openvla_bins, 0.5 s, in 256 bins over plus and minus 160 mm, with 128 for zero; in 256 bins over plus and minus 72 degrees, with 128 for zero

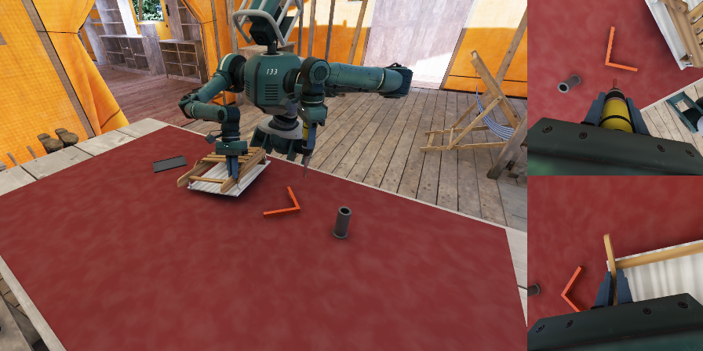R -109 -2 845, 4 98 20, -85 -7 52, 8. L 139 -105 740, 2 82 57, -17 -56 81, 34. Base. Camera 598, -2 -82 -57

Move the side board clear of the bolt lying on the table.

125 122 126 126 129 126 0 128 128 128 128 128 128 0 128 128 128
